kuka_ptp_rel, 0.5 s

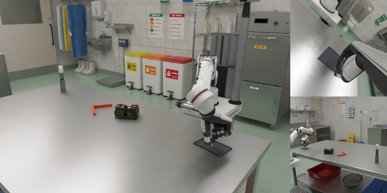R joints -24 59 43 -34 142 151, 594 309 33, 0 9 -100, -100 5 1, 0, tips 24 55 155, 26 79 157, 9 61 101, -14 58 91, -31 56 82. Torso joints 358. Base. Camera 1534 720 598, -72 -62 -33, -65 76 -1

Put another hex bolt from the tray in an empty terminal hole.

PTP_REL {A1 0.33, A2 -0.64, A3 -0.56, A4 -2.69, A5 3.14, A6 -2.74}
SET_little({little_x 0.8, little_y 0.0, little_z -1.0})
